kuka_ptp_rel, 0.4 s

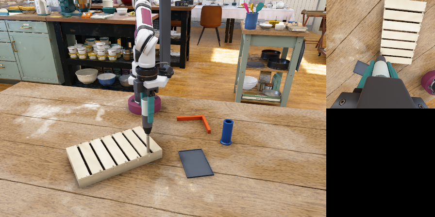R joints -20 29 88 -22 73 47, 414 142 956, 2 -2 -100, -73 -69 0, 35. Camera 1113 360 1376, -86 -20 -47, -23 97 0

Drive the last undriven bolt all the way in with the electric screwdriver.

PTP_REL {A1 0.00, A2 -0.32, A3 0.12, A4 -0.08, A5 0.24, A6 -0.09}
GRIP(1.0)
